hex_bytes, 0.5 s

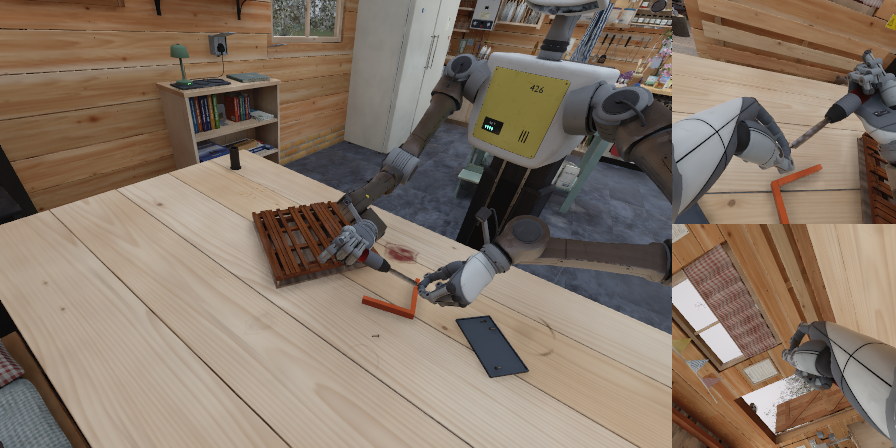R 66 334 456, 10 -78 -62, -63 43 -64, 0, tips 25 83 120, 25 83 98, 6 42 72, -12 36 67. L 231 481 468, -62 69 37, 42 -11 90, 0, tips 19 -46 123, 20 -57 123, 7 -49 68, -12 -47 60. Base. Camera 605, 5 57 82, 100 -9 0

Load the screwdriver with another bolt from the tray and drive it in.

800800800800800800FEC80080080080080080080080080080080080080881D7FB88F7F65E8FFF800800800800800800800800800800800800800800800
